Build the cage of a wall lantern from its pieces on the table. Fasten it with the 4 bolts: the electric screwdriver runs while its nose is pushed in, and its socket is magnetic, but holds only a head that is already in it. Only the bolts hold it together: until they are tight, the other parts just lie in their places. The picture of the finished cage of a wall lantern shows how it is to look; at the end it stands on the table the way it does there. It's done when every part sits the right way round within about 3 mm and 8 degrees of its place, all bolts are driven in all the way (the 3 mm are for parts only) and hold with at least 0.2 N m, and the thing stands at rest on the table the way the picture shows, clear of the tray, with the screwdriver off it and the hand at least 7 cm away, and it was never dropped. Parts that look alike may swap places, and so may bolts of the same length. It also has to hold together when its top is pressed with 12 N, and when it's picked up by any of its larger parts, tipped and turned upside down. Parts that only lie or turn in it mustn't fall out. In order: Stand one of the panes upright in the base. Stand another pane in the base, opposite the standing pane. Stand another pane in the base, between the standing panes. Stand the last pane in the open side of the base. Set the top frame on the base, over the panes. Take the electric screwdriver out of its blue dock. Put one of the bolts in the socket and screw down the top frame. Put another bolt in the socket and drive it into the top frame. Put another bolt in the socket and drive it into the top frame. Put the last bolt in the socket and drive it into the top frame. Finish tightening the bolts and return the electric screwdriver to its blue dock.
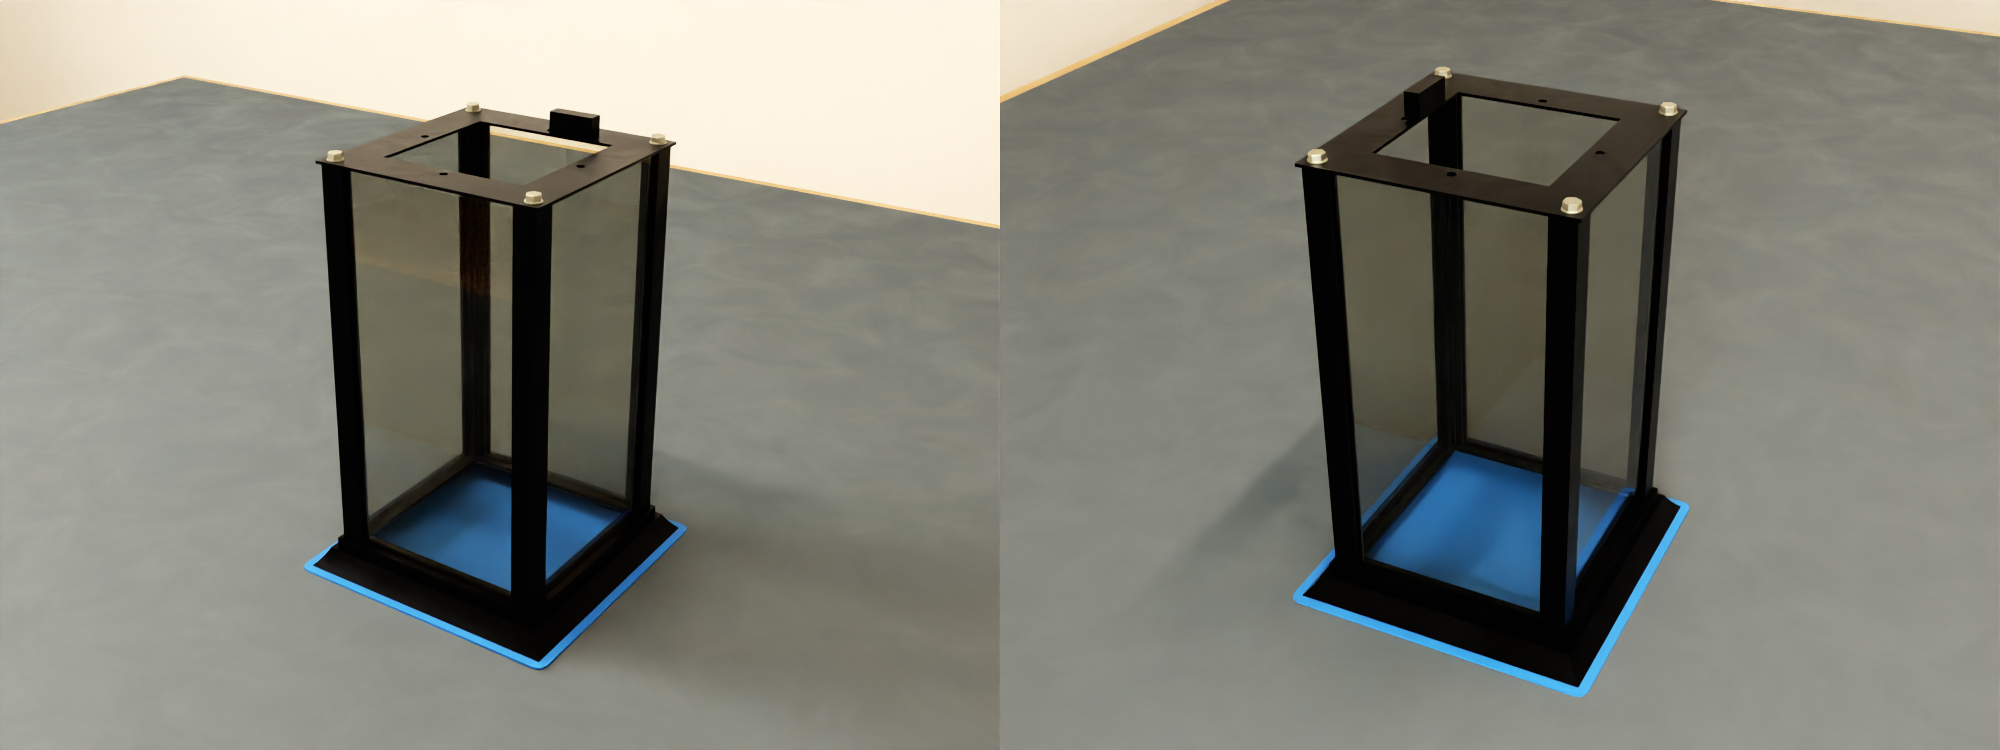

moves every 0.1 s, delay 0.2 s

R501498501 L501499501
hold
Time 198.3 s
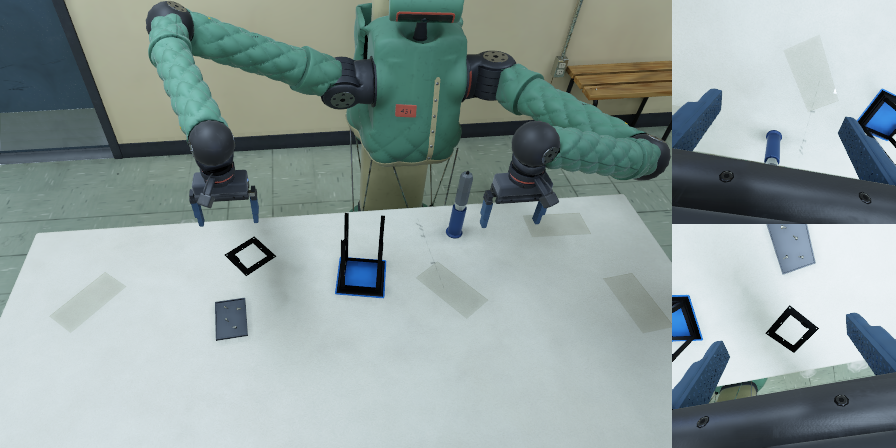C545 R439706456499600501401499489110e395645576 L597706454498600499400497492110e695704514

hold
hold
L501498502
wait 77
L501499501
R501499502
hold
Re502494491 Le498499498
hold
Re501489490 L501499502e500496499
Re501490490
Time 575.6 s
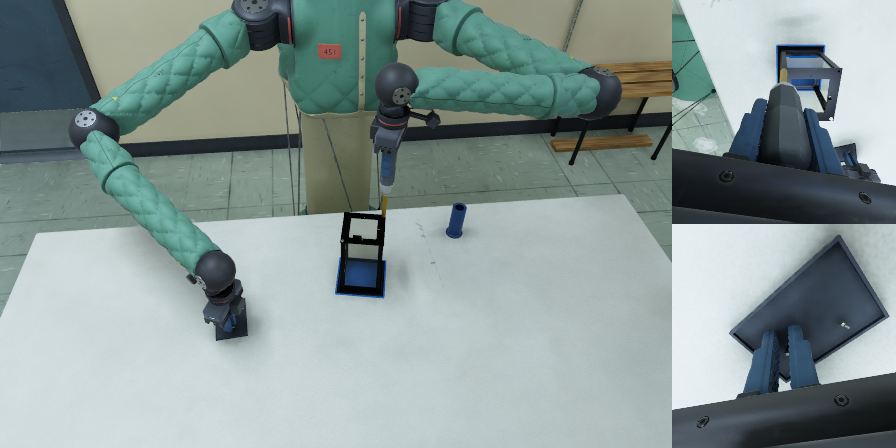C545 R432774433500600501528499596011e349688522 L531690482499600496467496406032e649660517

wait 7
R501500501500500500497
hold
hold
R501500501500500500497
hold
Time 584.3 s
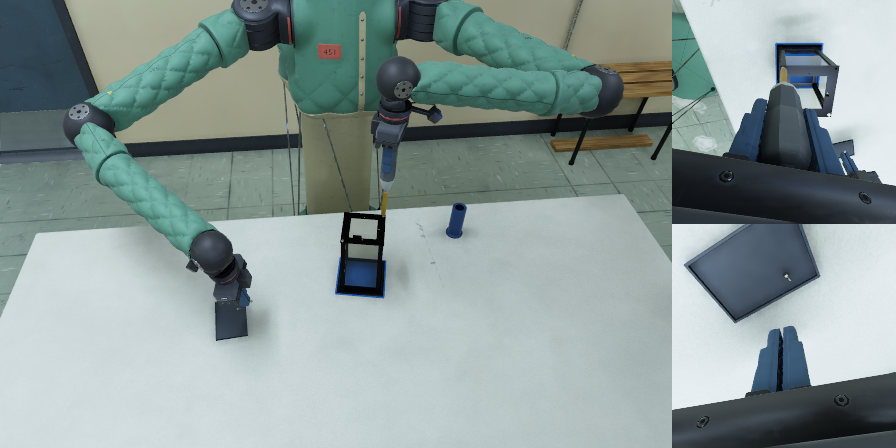C545 R445757441523597513500487599001e346685524 L531686482497600495467494406032e649658518

R533466524502481478500 L477486498489500518500
R533467524501482478500 L465495495489500520500
R531469523501484478500 L459504492489500520500
R528472520500486481500 L459514491489500520500
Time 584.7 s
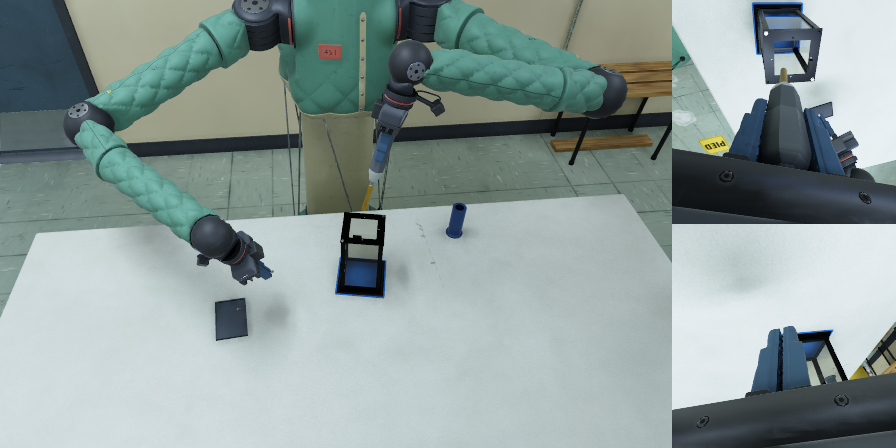C545 R458743451545585526468489594001e345687526 L524681482474595481471474408032e654662521

R524475516500490485500 L466519491489500519500e498541503
R520479513500494490500 L475522494490500517500
R515483510500497495500 L483521497493500513500
R510487508 L490516498496500508500
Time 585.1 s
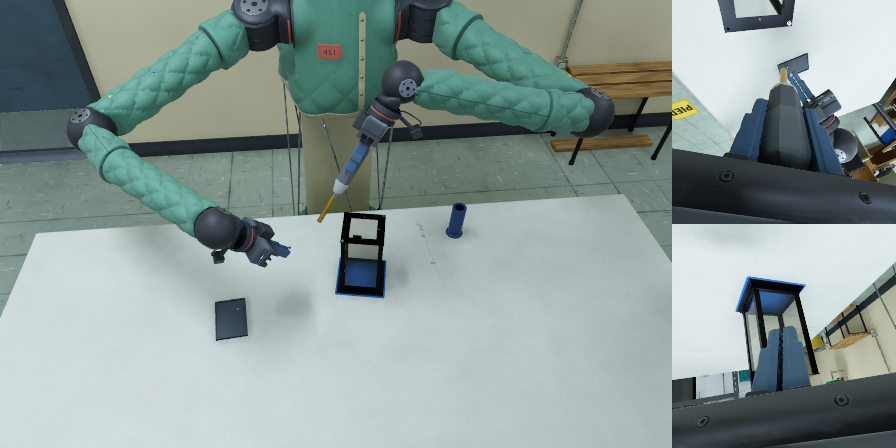C545 R469733458560572535450499587001e345690526 L508688478449580467481453414032e652675521

R508489506 L494509499
R506492504 L497503500
R504494503
hold
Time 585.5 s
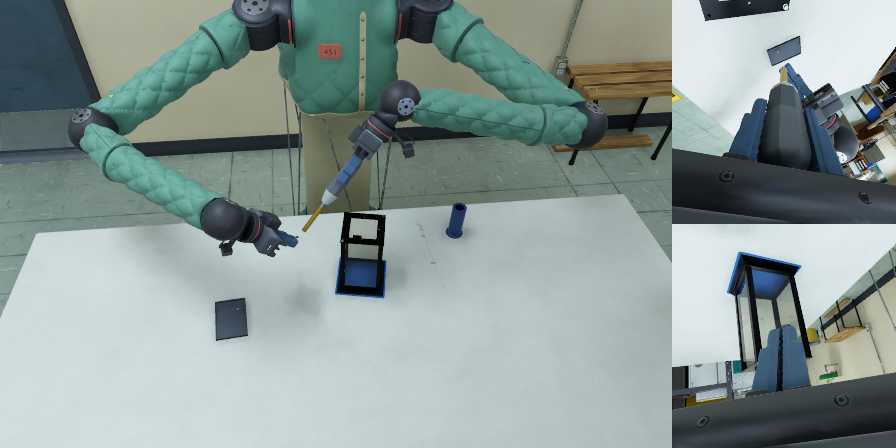C545 R474728461561571536448501586001e346690526 L503694476442573464486447416032e652686523

hold
R502498501 L501498501
hold
hold
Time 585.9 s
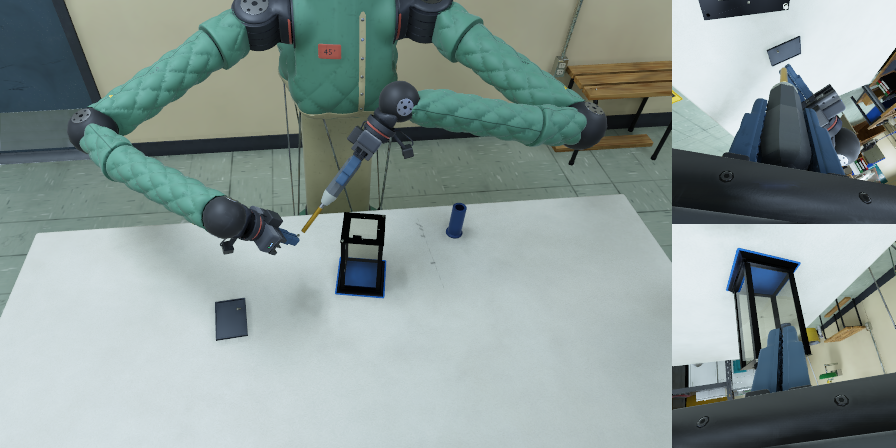C545 R474727461561570536448501586001e346690525 L503694476442573464486447416032e652686523

hold
L501498502499500501500
hold
hold
hold
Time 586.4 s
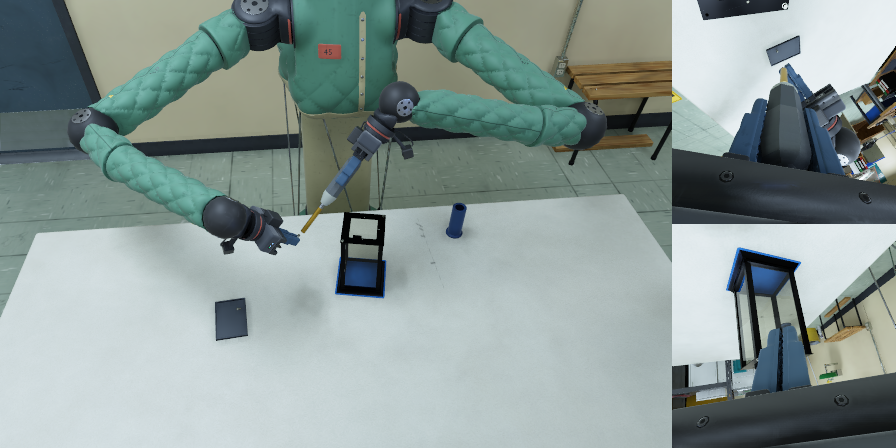C545 R474727461561570536448501586001e347690525 L503694476442572463486446417032e652686523

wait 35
R501498502
R503497502499499499500
R505496503
R505495503500500500500
R503494502
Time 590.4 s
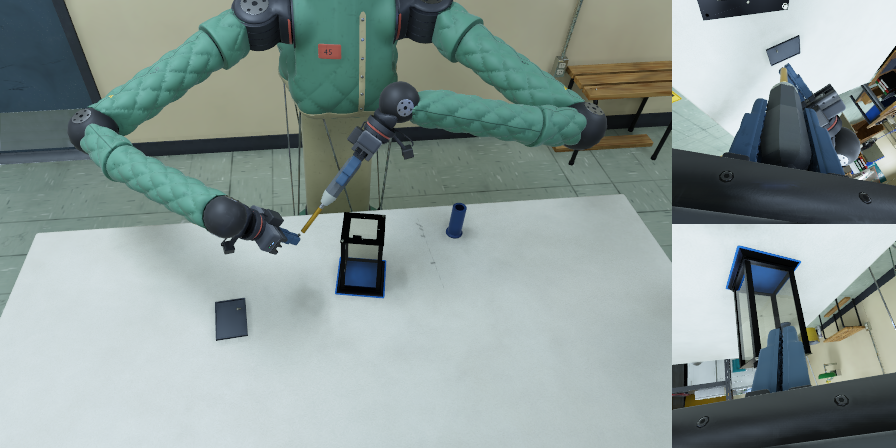C545 R475727461561570536448502585001e347690525 L503695476442572463486446417032e652686523

R503495502
R503497503e505499495
R503498503
R503498502
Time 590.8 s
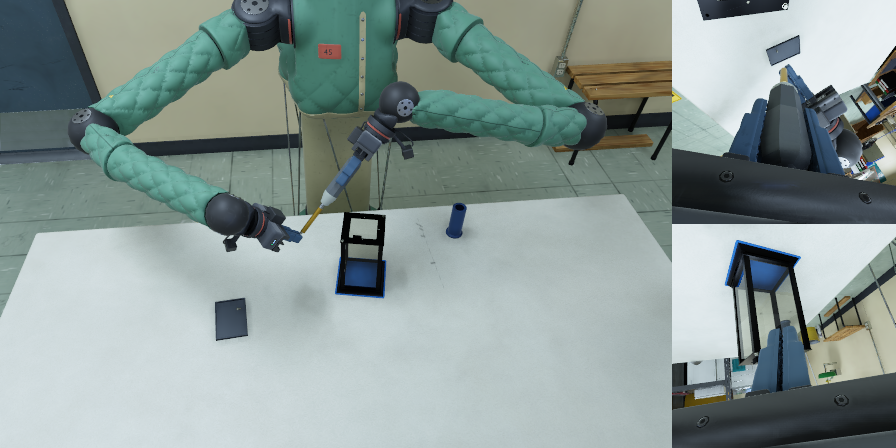C545 R476725462561570536448501585001e347690525 L503694476442572463486446417032e652686523

R503500503
R503499502499500501500
R501498501497500505500
R500496501495500509500 L500497501498502500500
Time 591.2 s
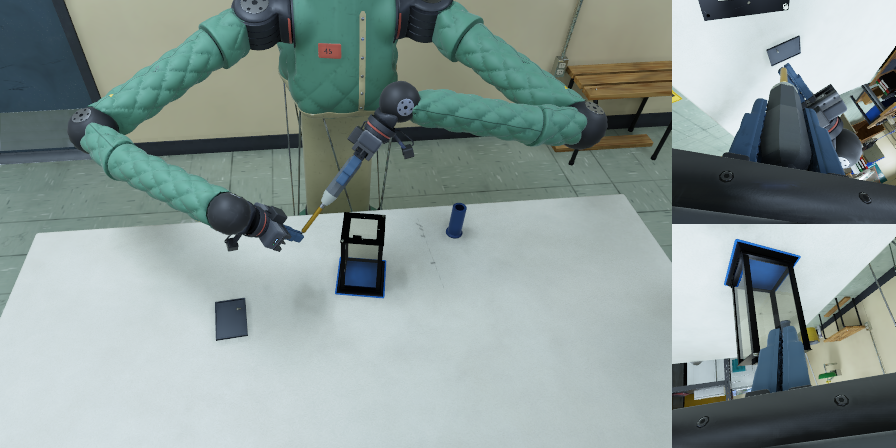C545 R477726462561571536448501585001e347689524 L503694476442573463486447417032e652686523

R499495500493500512500 L500497501494507497500
R500495500493500512500 L501498501490512495500
R500496501496500507500 L501498501489514494500
L500498500488515494500
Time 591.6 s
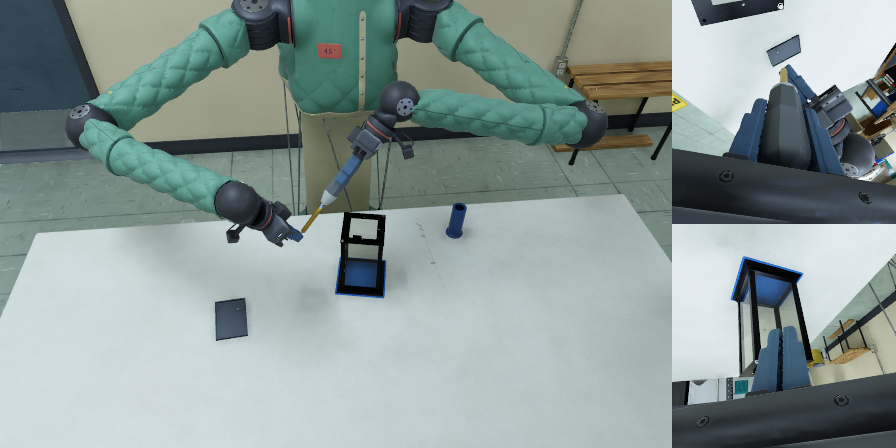C545 R476725462550581530448501585001e348685522 L503694476442573463478443421032e652685523

L499499500488514493500
L500499501489514493500
L500499501489514494500
L501498501489514494500
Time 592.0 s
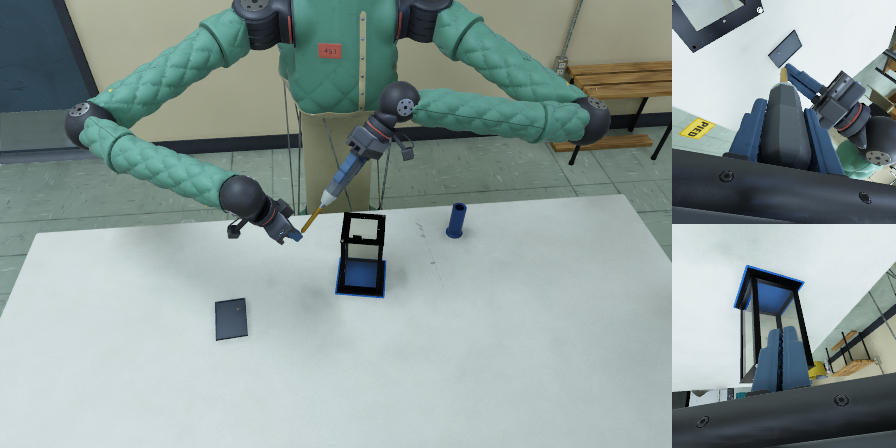C545 R476725462547584528448501585001e349683521 L503694476441572464457434439032e653683523

L501498501489514493500
L500498501488514493500e499493498
L500498502488514494500
L500498502489514494500
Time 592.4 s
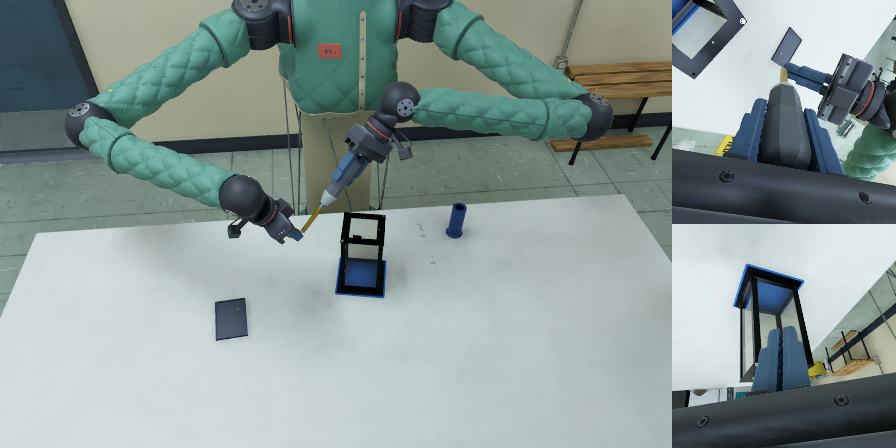C545 R476724462547584528448501585002e349683521 L503694475440572464440430461032e653680523

L501498502489514494500
L501498501489514494500
L501497501489514493500
L501497502490512494500
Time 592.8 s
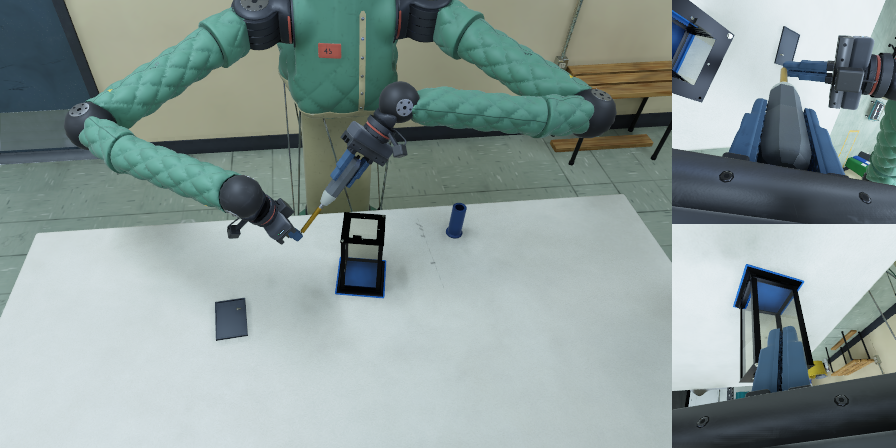C545 R476724462547584528448501585001e349683521 L503694475440571465428432487032e654677523

R501498501 L501498502494507497500
hold
hold
hold
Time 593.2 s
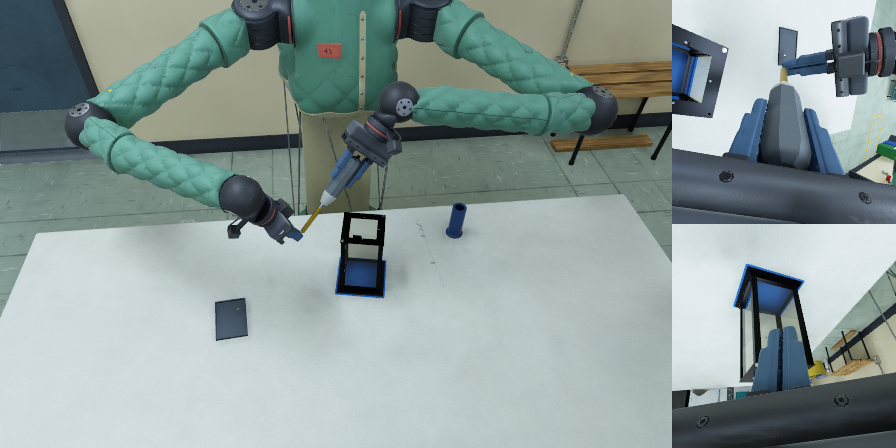C545 R476724462547584528448501585001e349683521 L502693475440572465422437506032e654675523

hold
hold
hold
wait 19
R501499501500500500514
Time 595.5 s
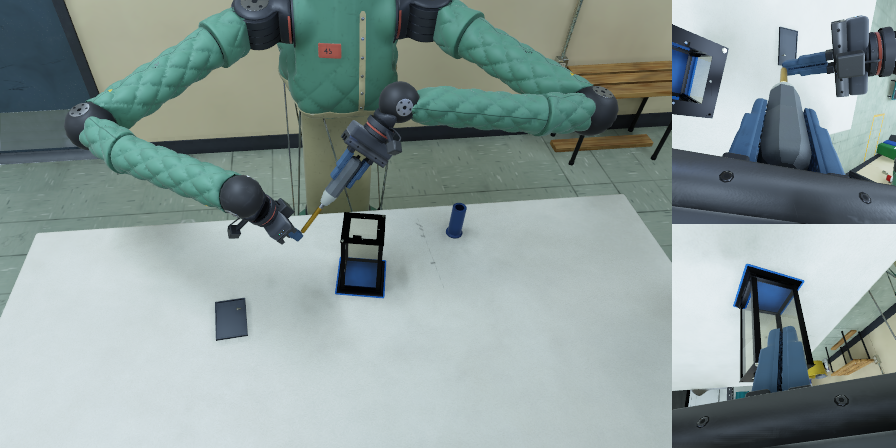C545 R476724462547584528448501585001e349683521 L502693475439572465422437505032e654675523

R501499501500500500511
hold
hold
hold
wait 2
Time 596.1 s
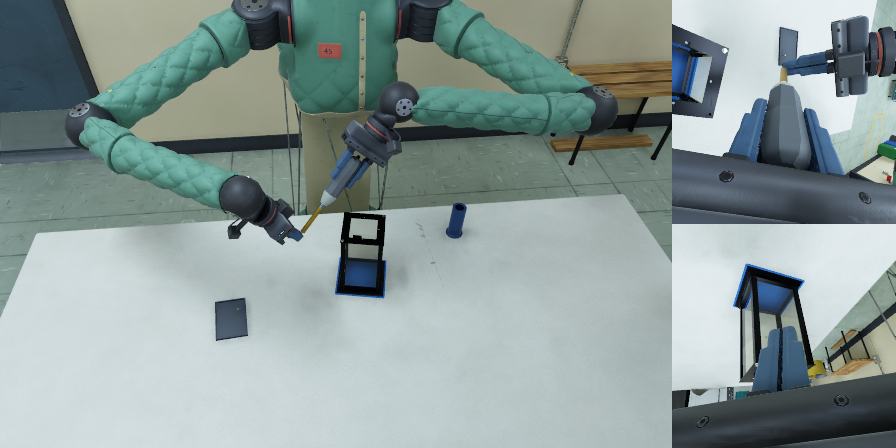C545 R476724462547583528448501585001e349683521 L502693475440572465422437505032e654675523

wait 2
R500499501
R498500500
R496502498 L501496502
R493504497 L501494502500500500500
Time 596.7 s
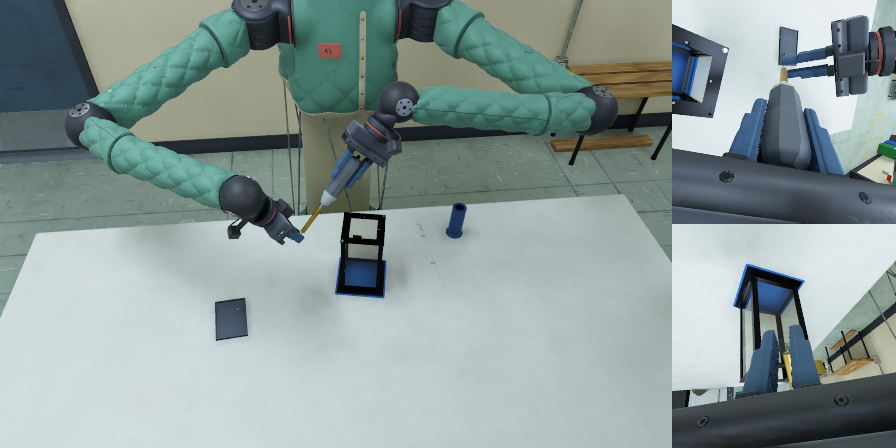C545 R476725462547583528448501585012e349683521 L502693475440572465422437505032e654675523

R489508495500501501500 L503489503502500496500
R486512494499501503504 L504482505505500491500
R481519492498503506500 L506475508508500486500
R476524491497505509515 L509473512511500482500e480457482
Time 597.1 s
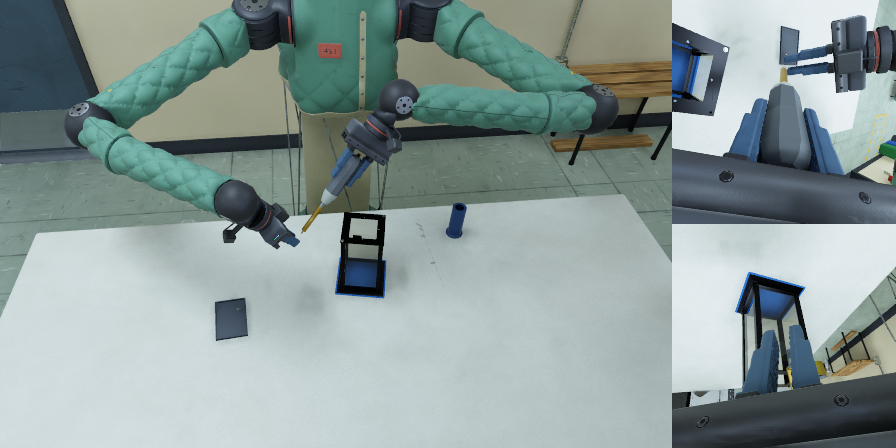C545 R472727460547584528448500586012e347684523 L503692475441574466421439504032e654673522

R473528489497506512500 L511475516512500480500
R471531488496508514512 L512480517512500479500
R470534488495509515500 L509491515512500479500
R468533488494509515506 L504498509512500480500
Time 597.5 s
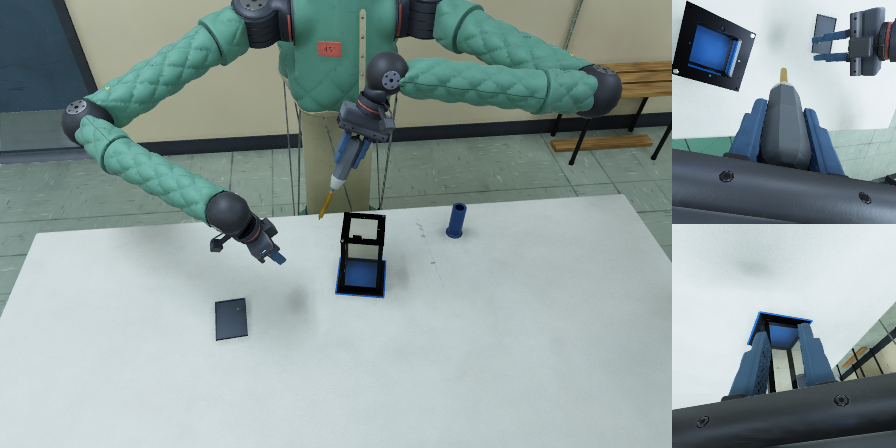C545 R462737456538590523454497589027e346683525 L506682480463590479408461497032e646655515

R468533488494508515500 L498504504510500483500
R468533487494509515500 L495509501507500487500
R473528488494508513500e503503495 L497509501503500493500
R477524491494507511500 L500506501501500497500e492503496
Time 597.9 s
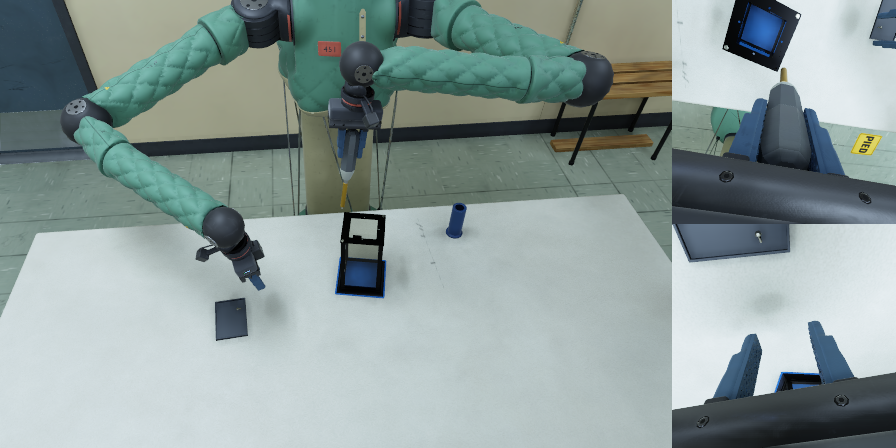C545 R449752450520597512467495594045e344684527 L507682483490599495401490493032e633645508

R482517494495505509500 L502502502
R487511497496504506504
R492508498497503504500
R496505499
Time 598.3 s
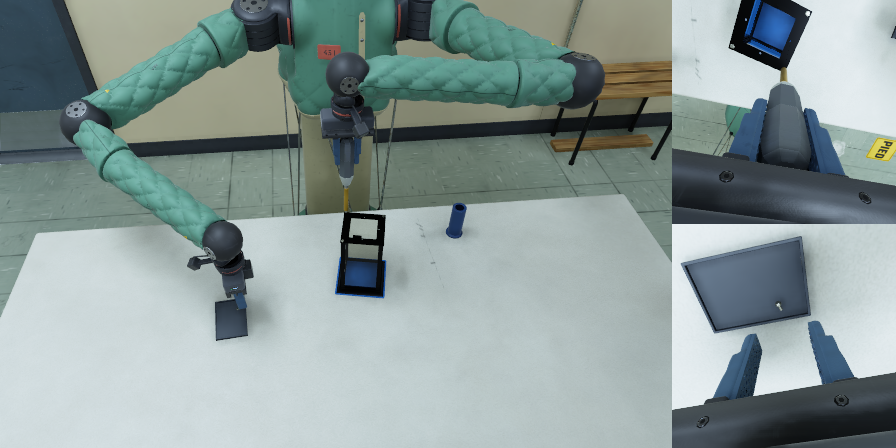C545 R438763446505600503477498597045e344684527 L506685483497600498400497492032e629644506

R499502500500500501497
R500500501500500501500
hold
hold
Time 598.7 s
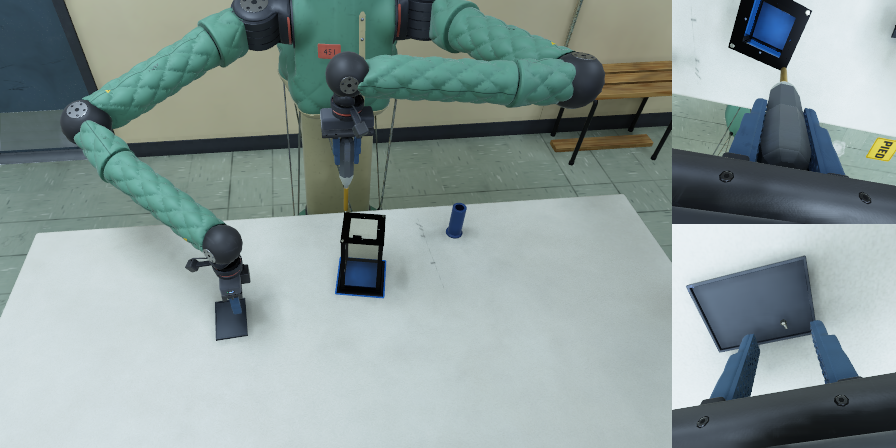C545 R435767445501600501480499598049e344685527 L506686483497600498400497492032e629644506

hold
hold
hold
hold
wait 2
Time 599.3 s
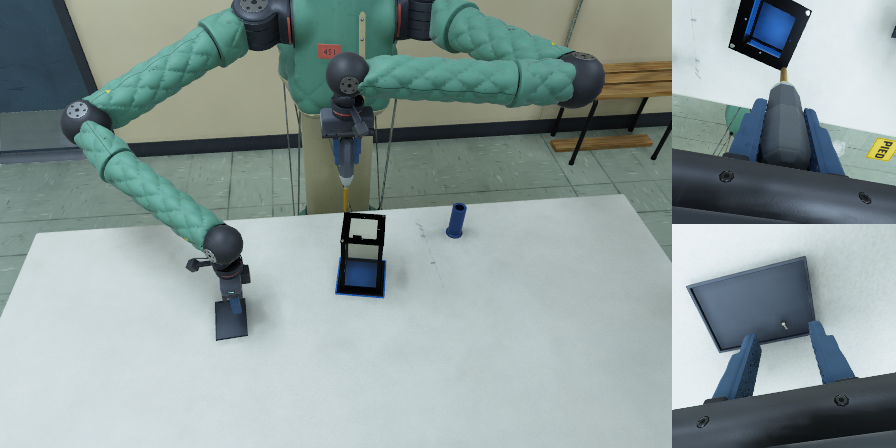C545 R436766445501600501480499598046e344685527 L506686483497600498400497492032e629644506

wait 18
L501498502
L502499502
L502500502
L501500502
L501500501
L501499501
L501499501
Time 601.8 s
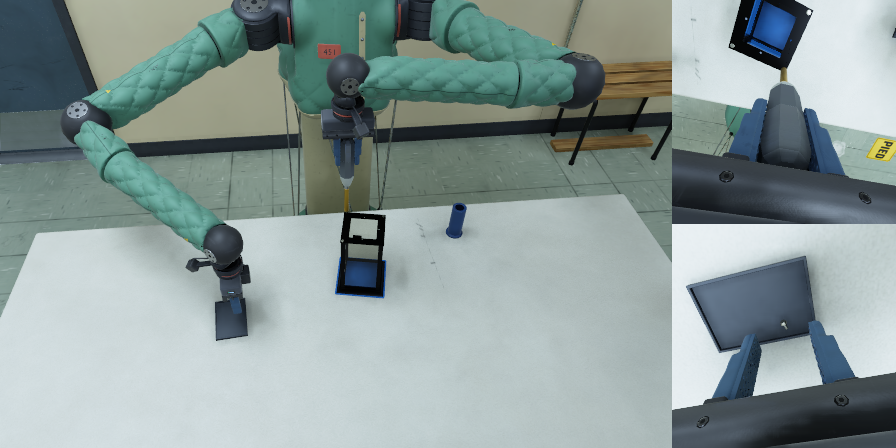C545 R436766445501600501480499598046e344685527 L506687484497600498400497492032e630645506

hold
L501498501
hold
L502498501
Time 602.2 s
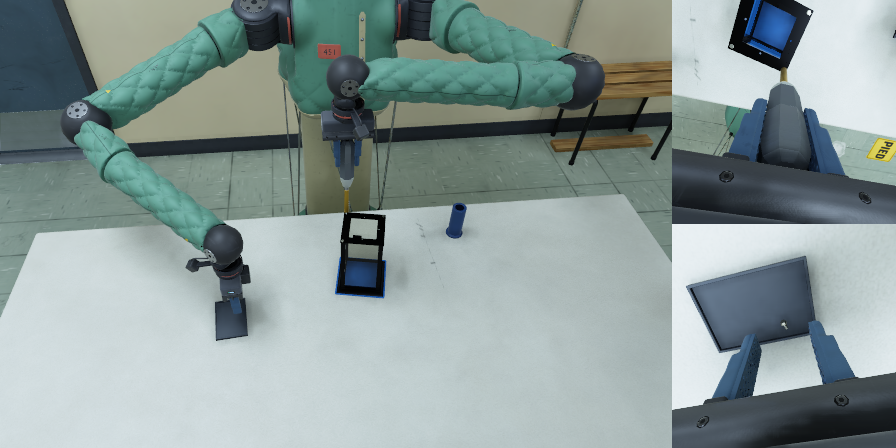C545 R436766445501600501480499598046e344685527 L506687483497600498400497492032e630645506

L502498502
L502498503
L501498503
L499497502
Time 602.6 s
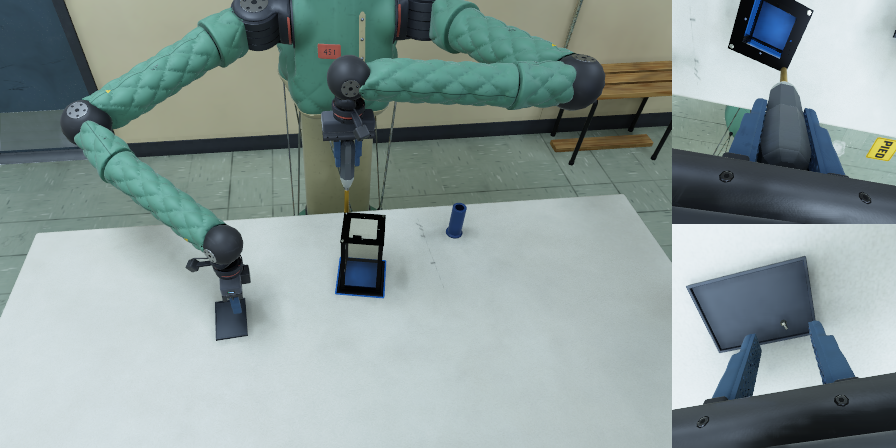C545 R435766445501600501480499598046e344685527 L507687483497600498400497492032e630645506

hold
L499498500
L500498500
L502498501
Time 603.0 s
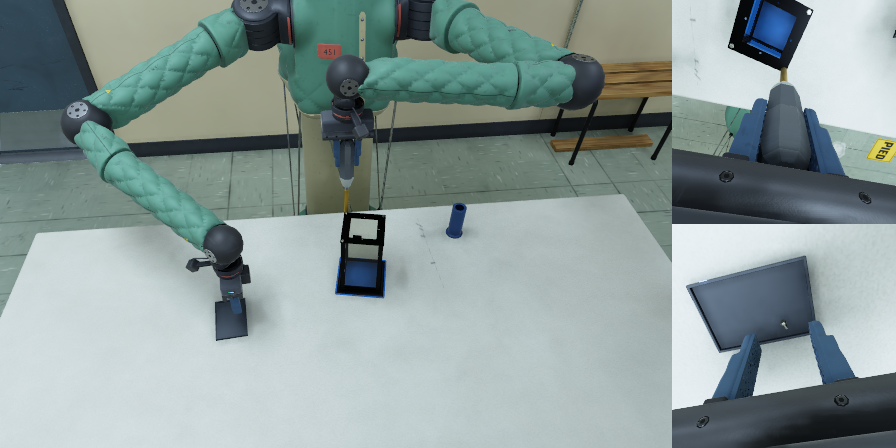C545 R436766445501600501480499598046e344685527 L506687484498600498400497492032e629645506

hold
hold
hold
hold
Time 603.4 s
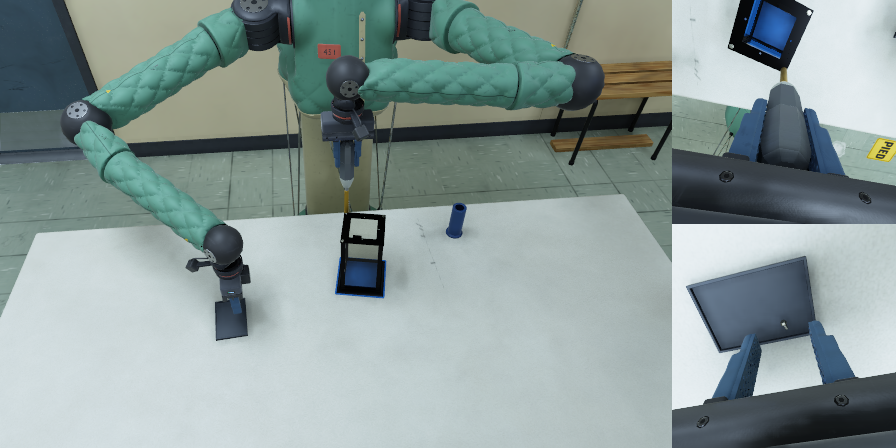C545 R435766445501600501480499598046e344685527 L506688483497600498400497492032e630645506

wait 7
L501498502
L501501502
L501503502
L501503501
L501504501
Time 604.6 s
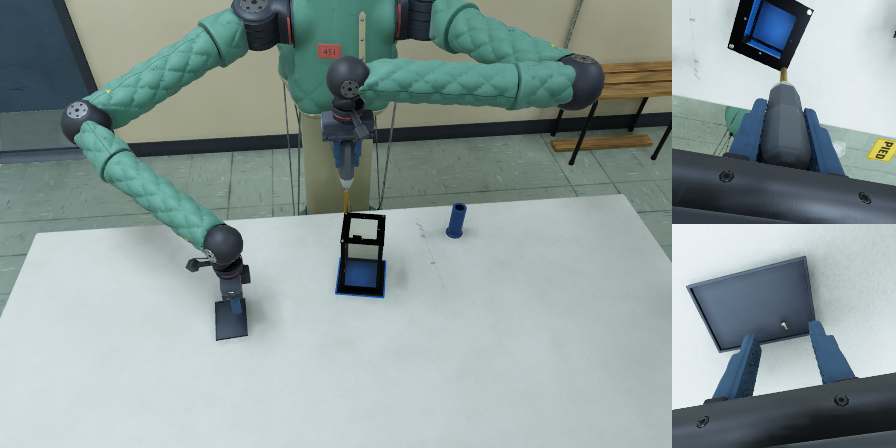C545 R436766445501600501480499598046e344685527 L506688484497600498400497492032e630646506

hold
hold
L501502501
L501503501
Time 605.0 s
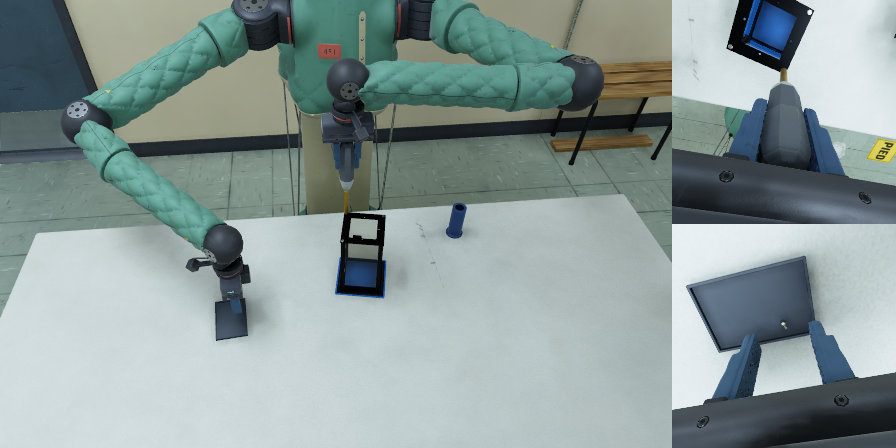C545 R436766445501600501480499598046e344685527 L506689483497600498400497492032e630646506

hold
hold
hold
hold
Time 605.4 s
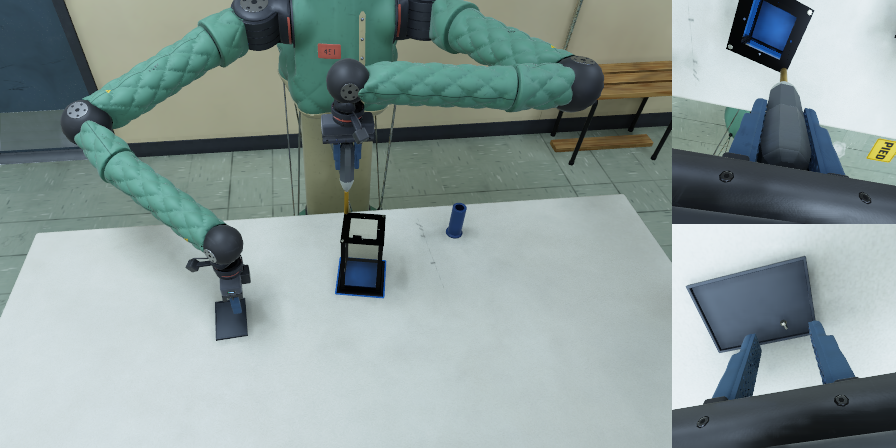C545 R436766445501600501480499598046e344685527 L506689483497600498400497492032e630646506

Le497525496
L501503502
hold
hold
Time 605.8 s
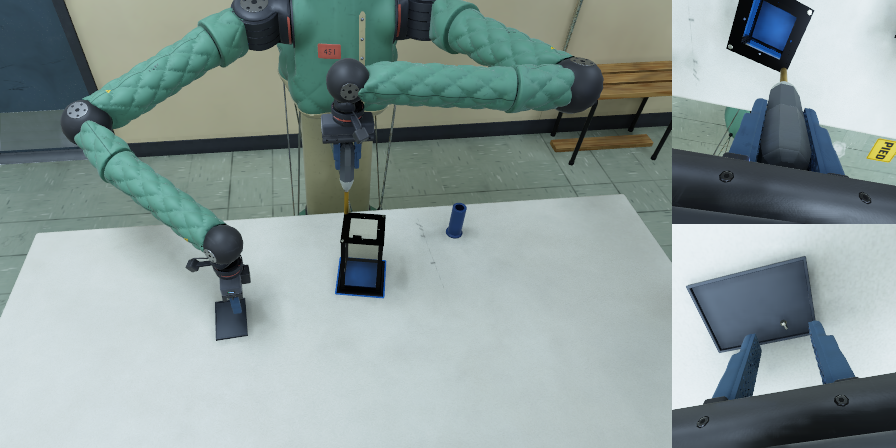C545 R435766445501600501480499598046e344685527 L506689483497600498400497492032e629649505

hold
hold
L501503501
hold
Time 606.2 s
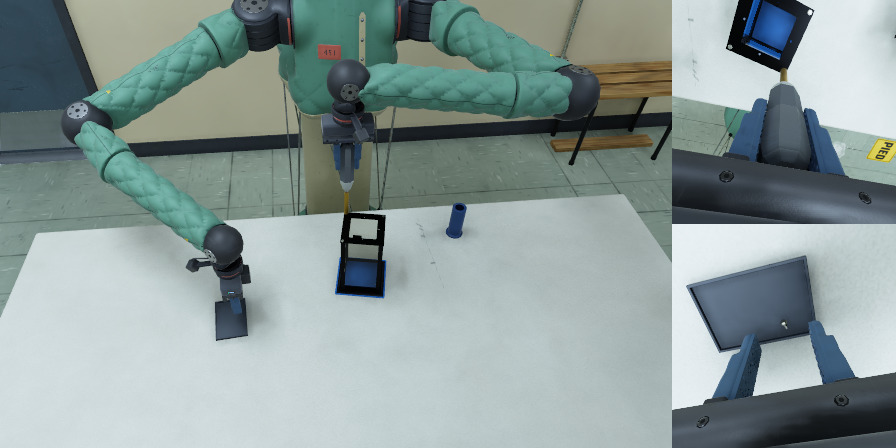C545 R436766445501600501480499598046e344686527 L506690483497600498400497492032e629652505

L501503501
L501503502
L501504502
hold
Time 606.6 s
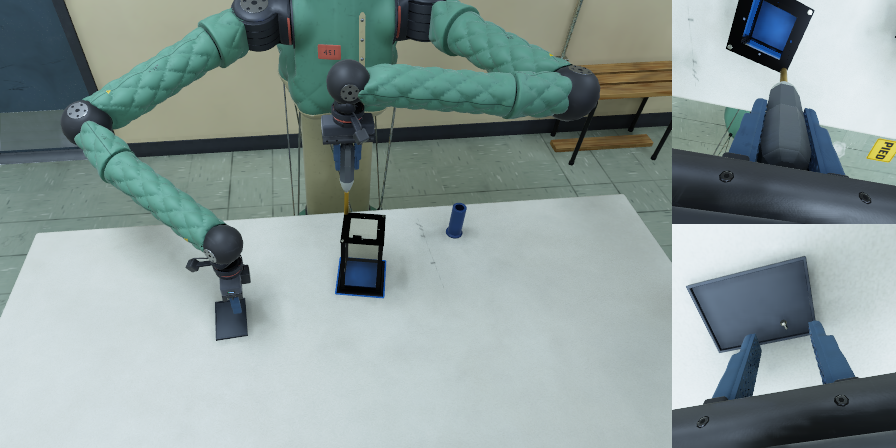C545 R436766445501600501480499598046e344686527 L506690483497600498400497492032e629652505

L501503501
hold
L501503501
L501504502
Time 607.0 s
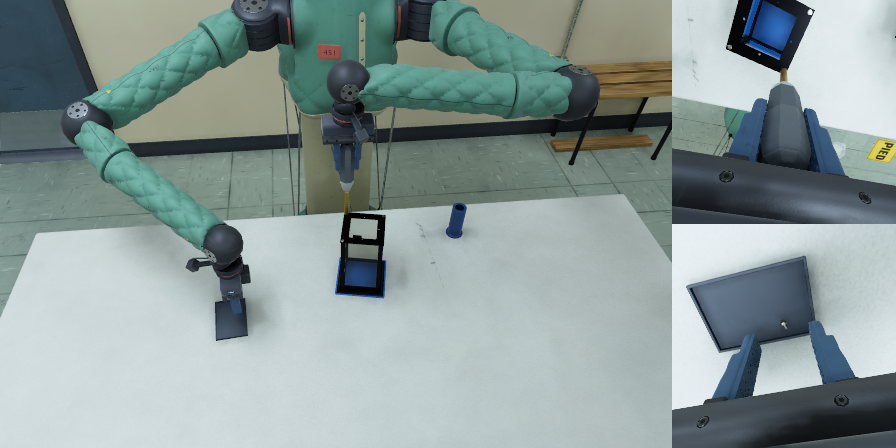C545 R436766445501600501480499598046e344686527 L506690483497600498400497492032e629652505

hold
hold
hold
hold
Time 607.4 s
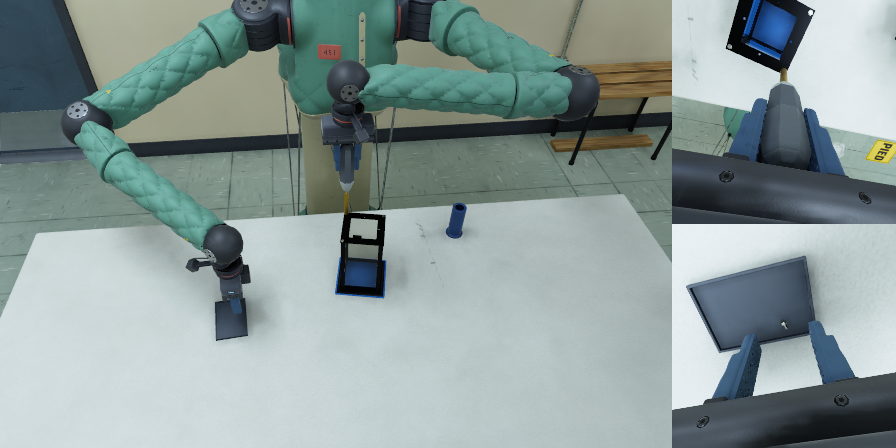C545 R436766445501600501480499598046e344686527 L506690483497600498400497492032e629652505

hold
R500498501500500500492
R500499501
R501502501500500500476
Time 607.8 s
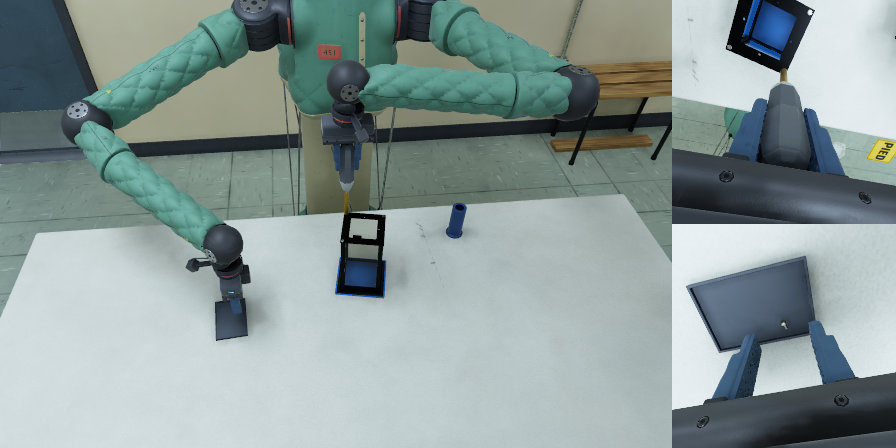C545 R436766445501600501480499598046e344686527 L506690483497600498400497492032e629652505

R501505501
R501508501500500500493
R501508501
R500507501
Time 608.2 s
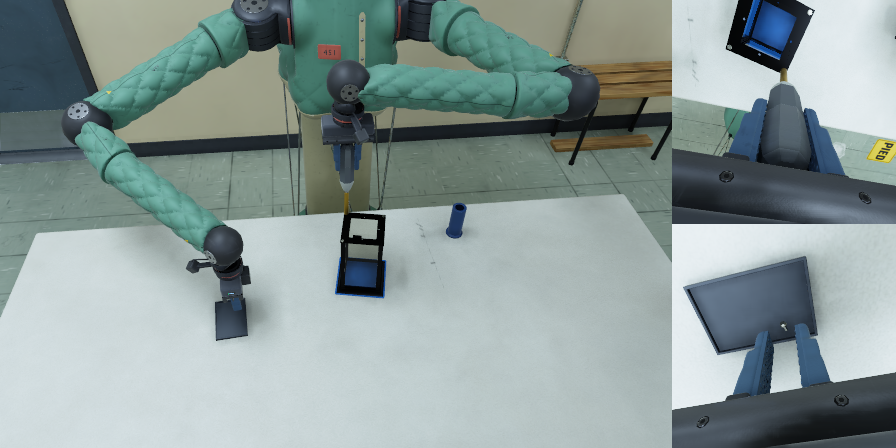C545 R435768445501600501480499598022e344686527 L506690483497600498400497492032e629652505

R500506501
R501506501
R501504501
R501502501
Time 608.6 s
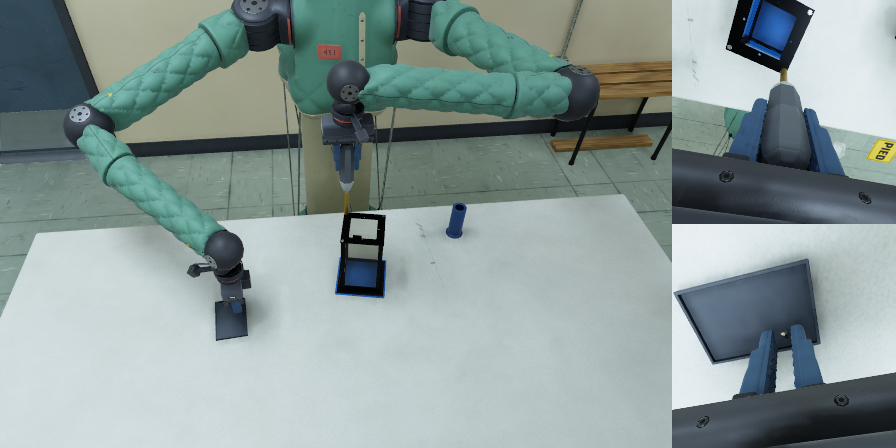C545 R435772445501600501480499598015e344688527 L506690483497600498400497492032e629652505

R501500501
hold
hold
hold
